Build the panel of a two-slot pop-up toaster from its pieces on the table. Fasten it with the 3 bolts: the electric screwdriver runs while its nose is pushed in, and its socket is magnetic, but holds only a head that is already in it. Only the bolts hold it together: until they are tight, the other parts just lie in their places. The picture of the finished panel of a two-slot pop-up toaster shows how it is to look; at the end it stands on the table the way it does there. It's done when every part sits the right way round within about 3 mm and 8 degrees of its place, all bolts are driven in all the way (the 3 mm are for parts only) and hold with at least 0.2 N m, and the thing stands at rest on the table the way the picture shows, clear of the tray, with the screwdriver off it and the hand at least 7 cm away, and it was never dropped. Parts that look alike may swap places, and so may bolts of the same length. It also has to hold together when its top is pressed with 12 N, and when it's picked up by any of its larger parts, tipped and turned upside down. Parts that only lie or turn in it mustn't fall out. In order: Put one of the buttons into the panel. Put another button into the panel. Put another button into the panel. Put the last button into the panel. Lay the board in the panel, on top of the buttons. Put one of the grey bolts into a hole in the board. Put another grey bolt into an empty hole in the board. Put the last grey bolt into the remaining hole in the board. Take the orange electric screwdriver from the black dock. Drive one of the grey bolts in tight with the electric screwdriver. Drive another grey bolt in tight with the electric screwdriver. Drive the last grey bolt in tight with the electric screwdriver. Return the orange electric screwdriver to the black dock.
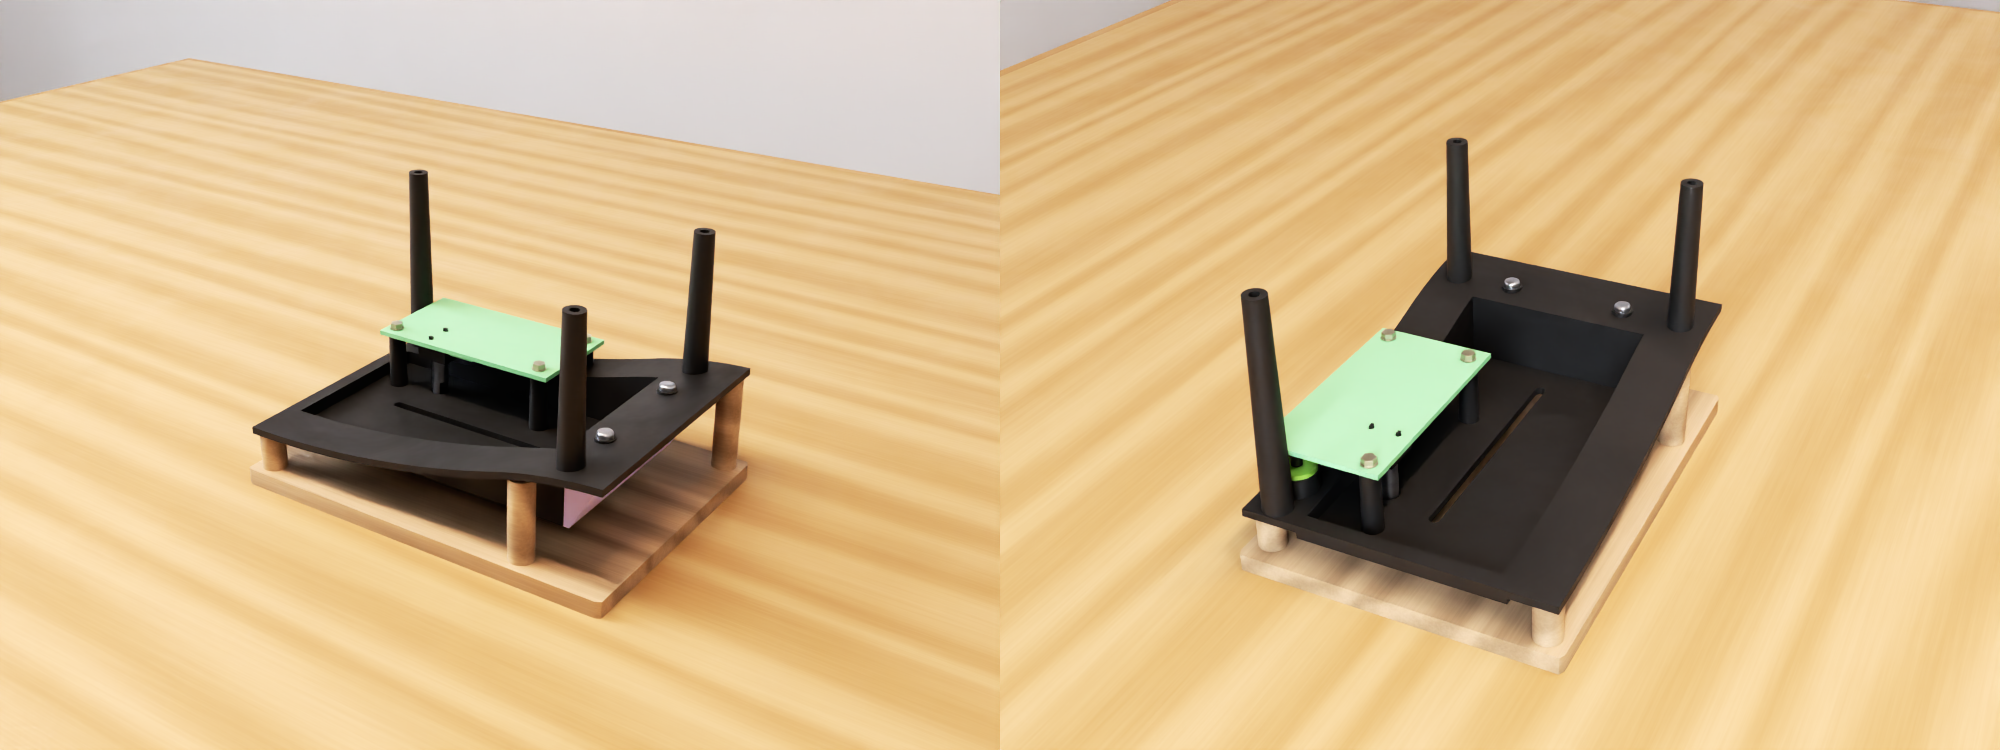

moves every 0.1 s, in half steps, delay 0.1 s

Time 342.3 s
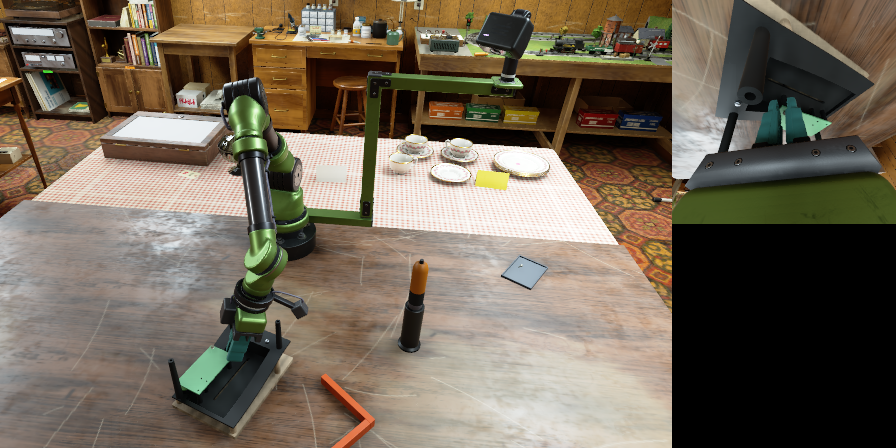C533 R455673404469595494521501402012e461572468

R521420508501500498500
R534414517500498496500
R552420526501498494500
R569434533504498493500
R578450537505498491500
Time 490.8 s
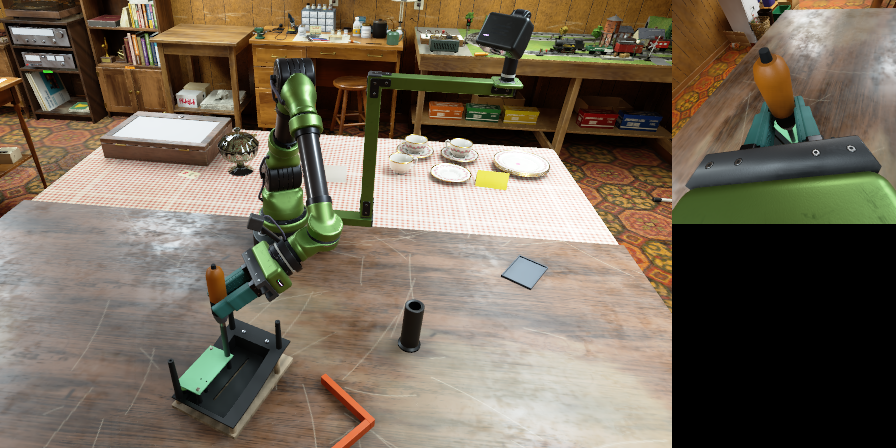C533 R450641402418546465461500592030e483565480

R498506499
R498508499
hold
R500506500
hold
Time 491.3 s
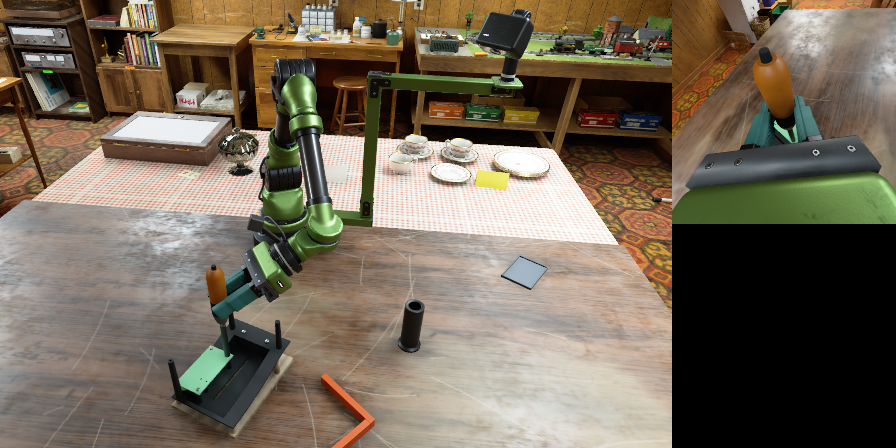C533 R451641402418546465461500592030e483565480

hold
R500506500
R500508500
hold
hold
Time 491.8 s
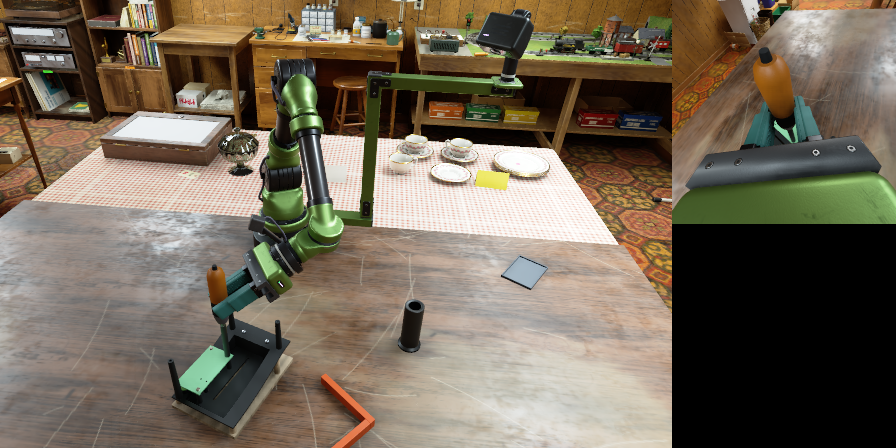C533 R451642402418545465461500592030e483565480

hold
hold
hold
hold
R500508500
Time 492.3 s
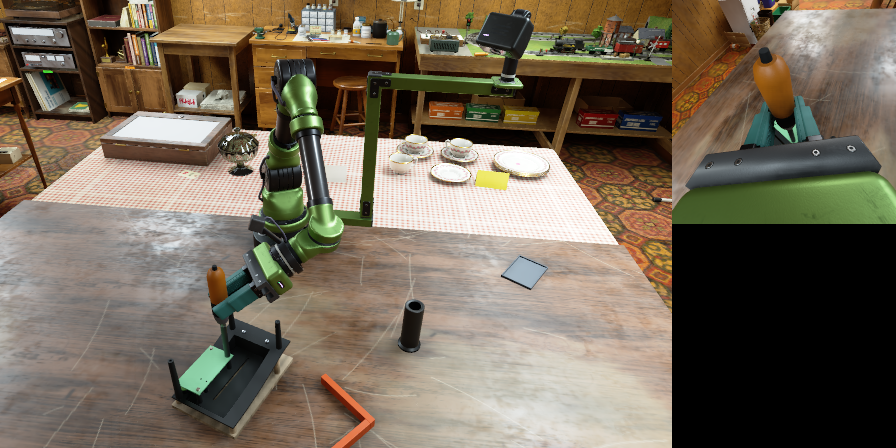C533 R451642402418545465461500592030e483565480

hold
hold
hold
hold
hold
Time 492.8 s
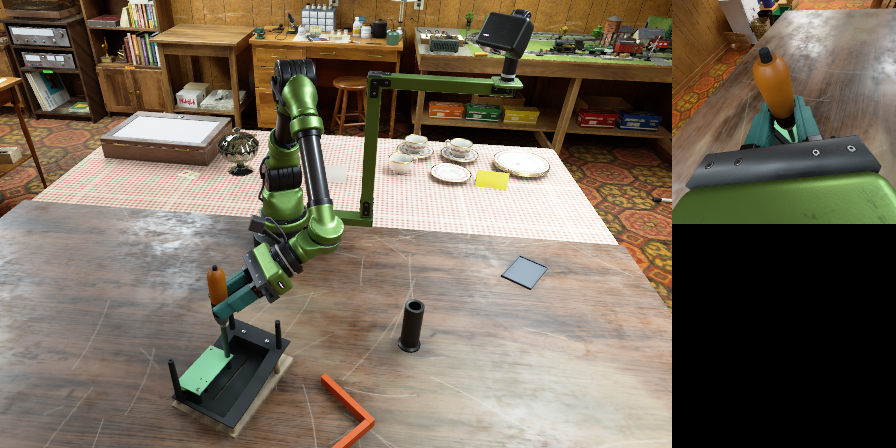C533 R451642402418545465461500592030e483565480

hold
R500508500
hold
hold
hold
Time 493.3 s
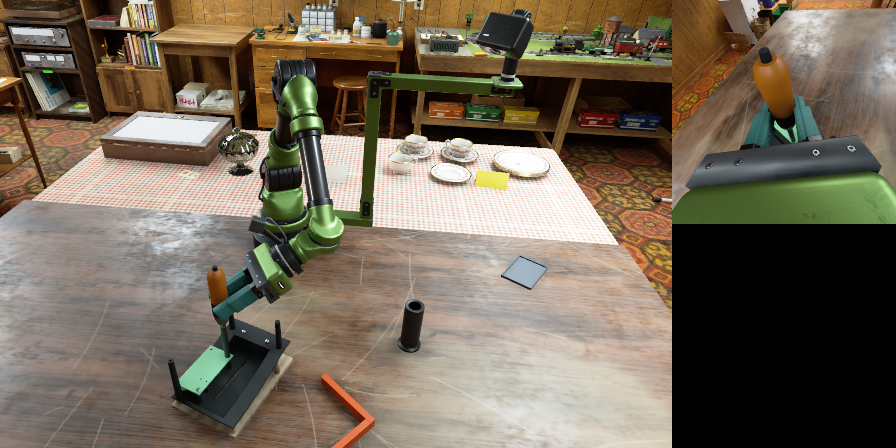C533 R451642402418545465461500592030e483566479

hold
hold
R498508499
hold
hold
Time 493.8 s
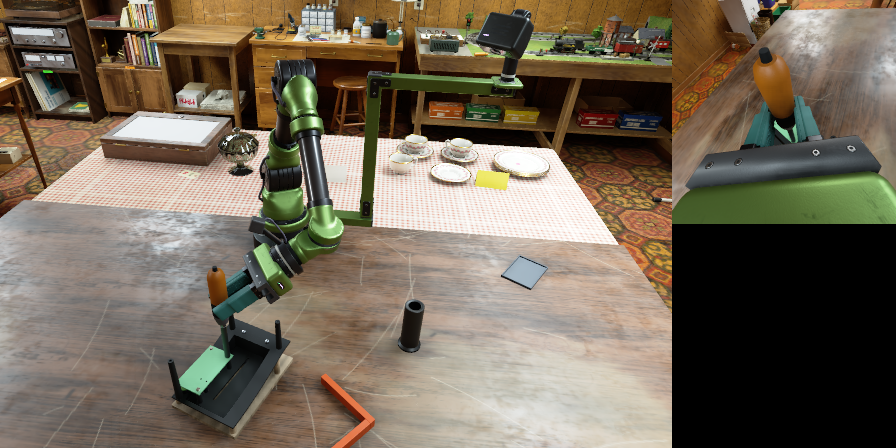C533 R451642402418545465461500592030e483566479

hold
hold
hold
hold
hold
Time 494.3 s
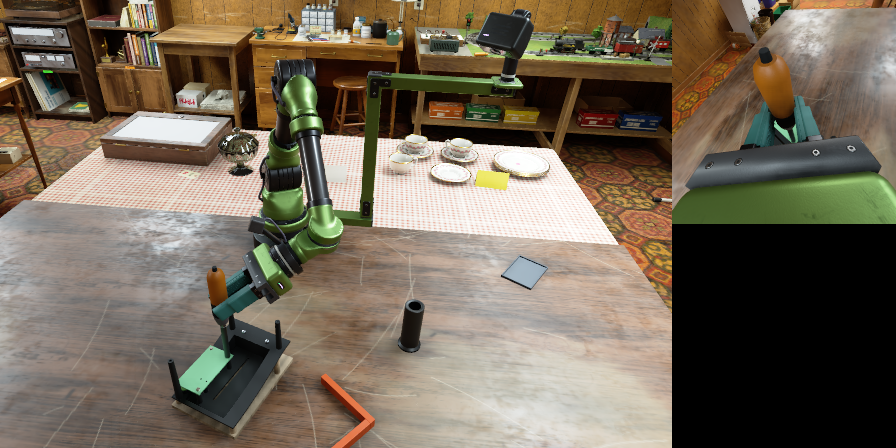C533 R451642402418545465461500592030e483566479

hold
hold
hold
Re523504503
hold
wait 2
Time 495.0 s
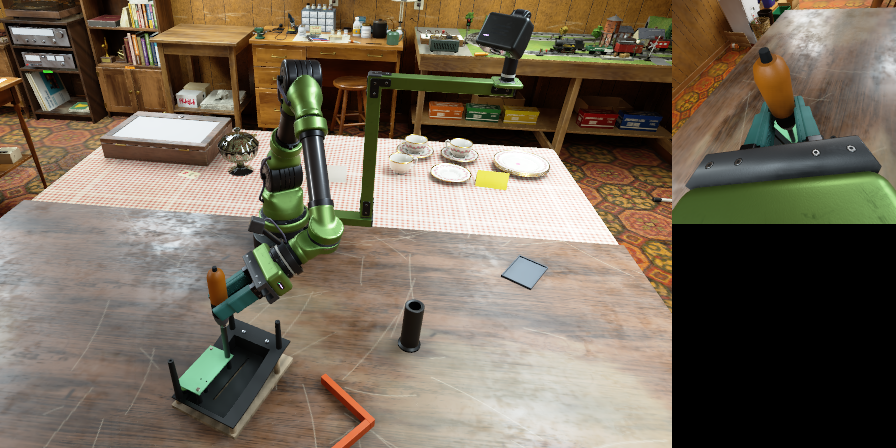C533 R451642402418545465461500592030e486566480

hold
hold
hold
hold
hold
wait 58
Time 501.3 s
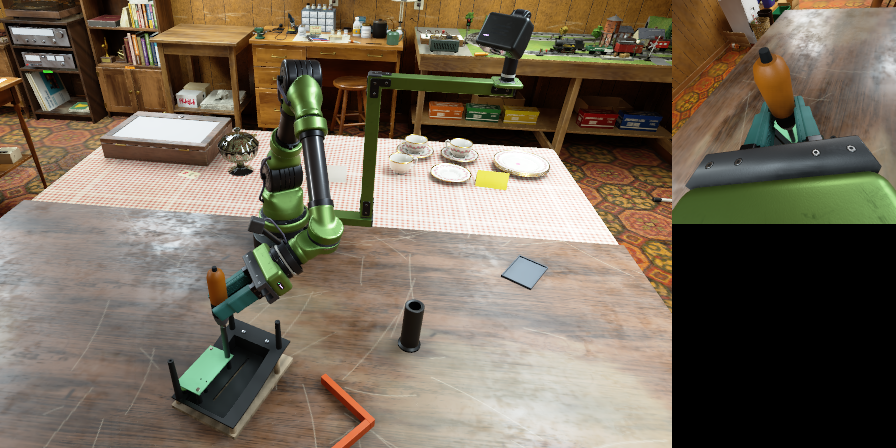C533 R451642402418545465461500592030e486566480

hold
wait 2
R497508501498500499500
R495508502498500495500
R487508503499500488500
R480508503498500481500
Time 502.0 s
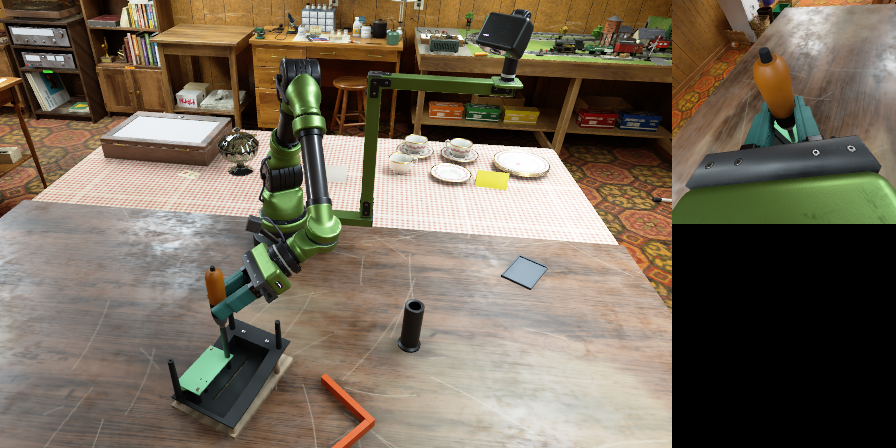C533 R450642402419547465461502592030e485565481

R473510504497500476500
R470512505497500471500
R468512506497500471500
R466514505495500470500
R469512504497500471500
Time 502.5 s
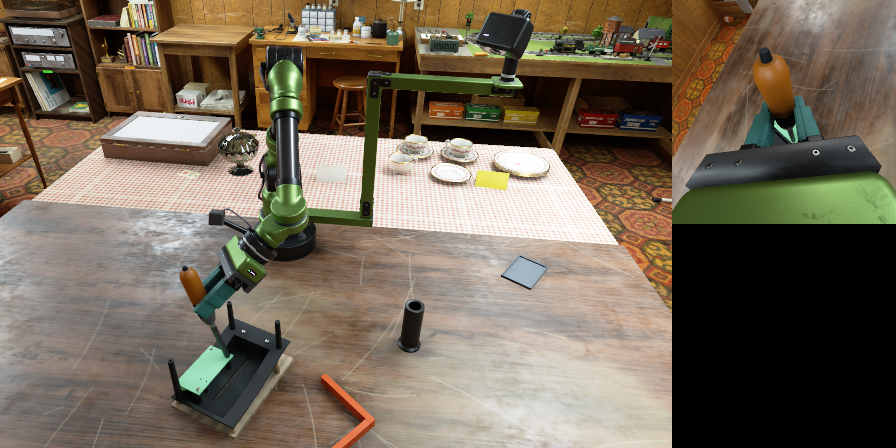C533 R442644403433564463463514592030e478561487

R474506503497500479500
R488492494498500490500
R497476480500500504500
R505464464502502519500
R510466454503502529500
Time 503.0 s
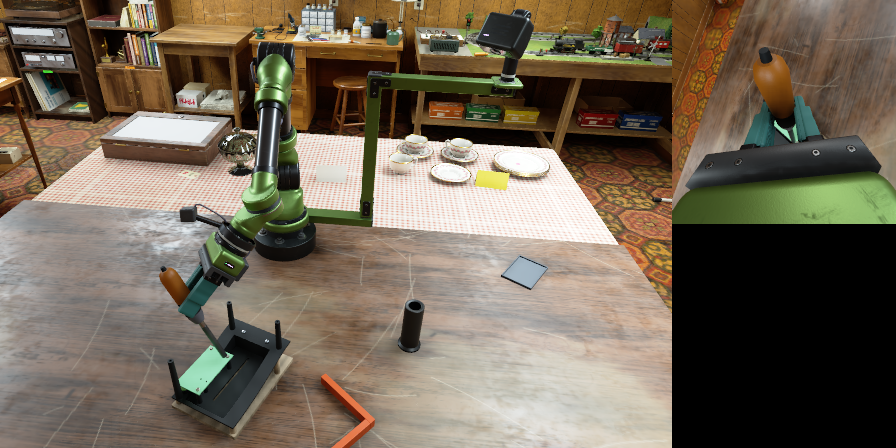C533 R438641401439570463465518592030e474560490

R511472443505500534500
R509476437504500536500
R509482442503500533500
R508492453503498529500
R506502470503498521500
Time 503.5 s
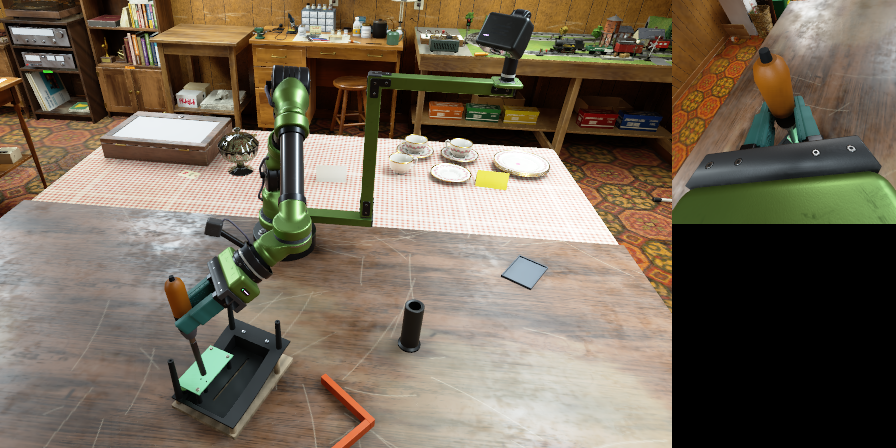C533 R441635386421551466462504593030e481568475

R503510486
R502510496
hold
hold
hold
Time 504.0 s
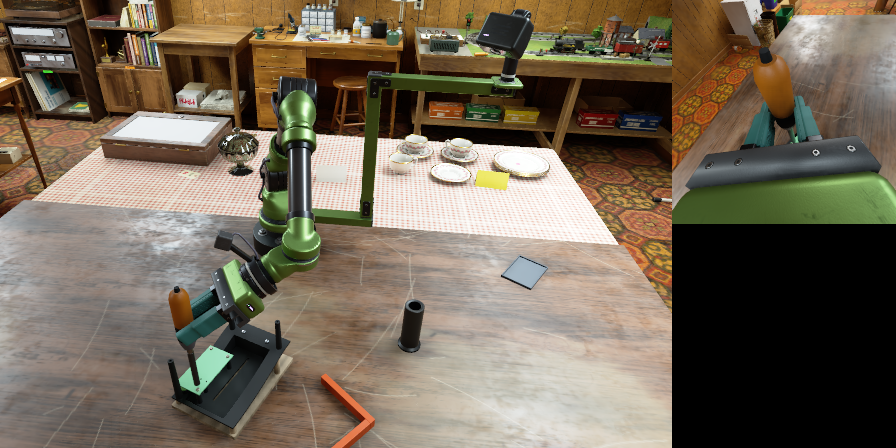C533 R441637383418545466462500592030e484571470

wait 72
R498502499
R499506497
R499510497
R499510497
R498508499
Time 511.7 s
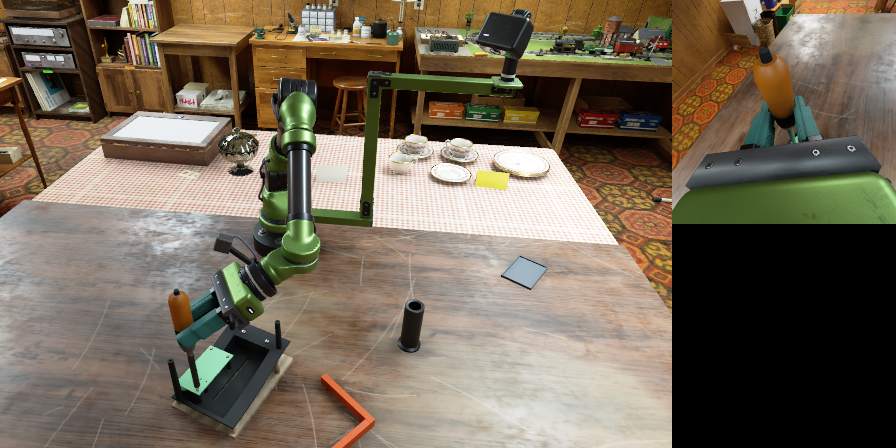C533 R441638383418546466462500592030e484572469

R500504500
R500502500
R500502500
hold
hold
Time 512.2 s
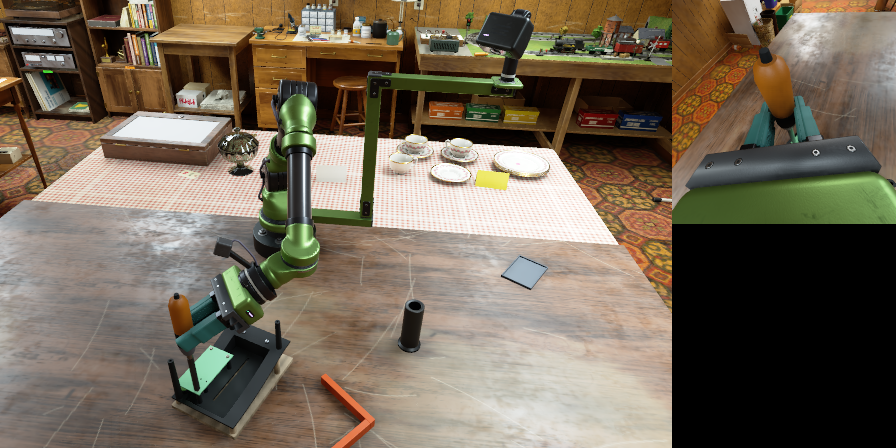C533 R441640383418546466462500592030e484573469

hold
hold
hold
hold
hold
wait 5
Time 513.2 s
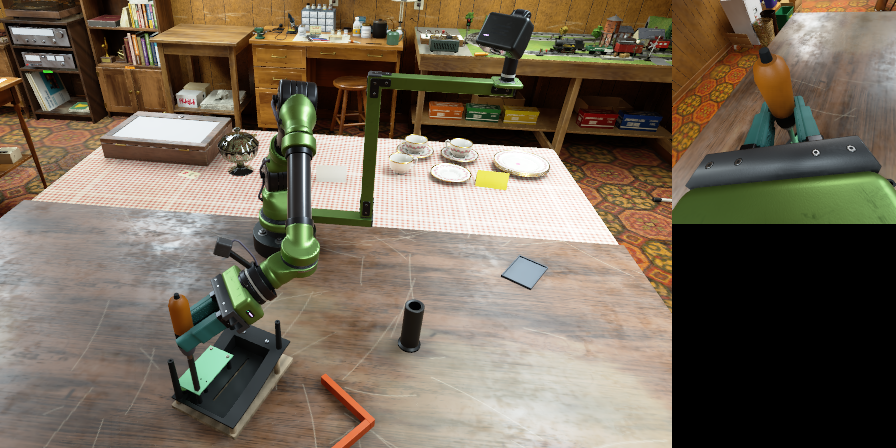C533 R441640383418546466462500592030e484573469

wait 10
R500504500
R500506500
R500508500
hold
R498508499
hold
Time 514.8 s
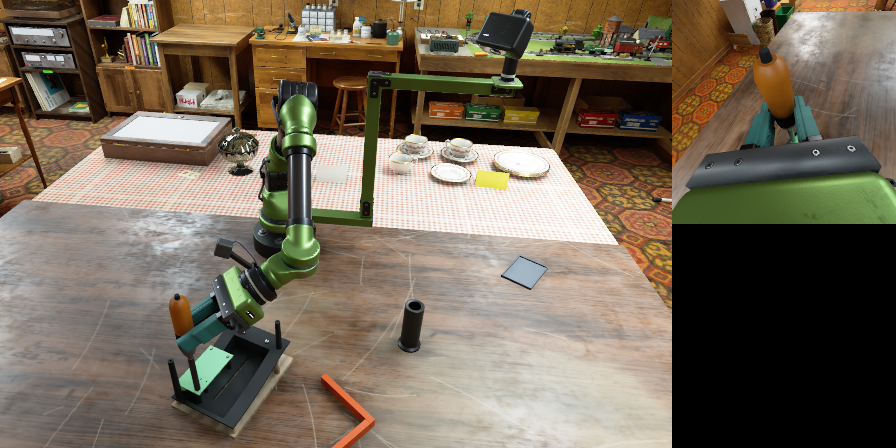C533 R441640383418546466462500592030e485573469

hold
R500506500
R501508498
hold
hold
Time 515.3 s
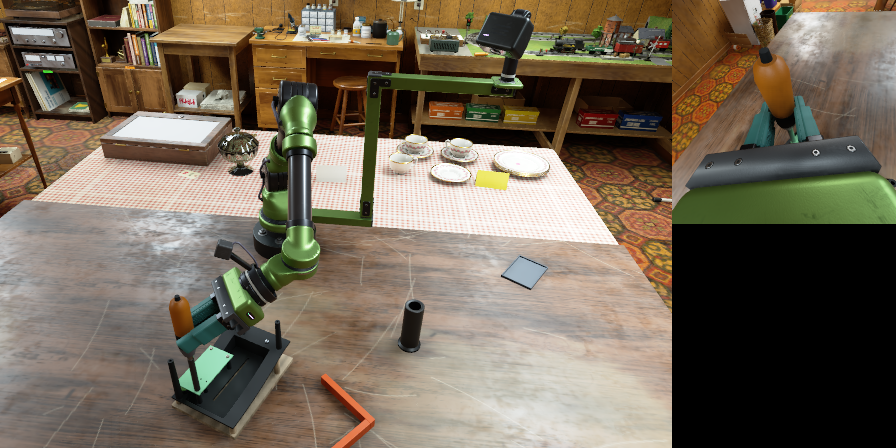C533 R441641383418546466462500592030e485573468

R498506499
R498508499
R499508502
hold
R497506501
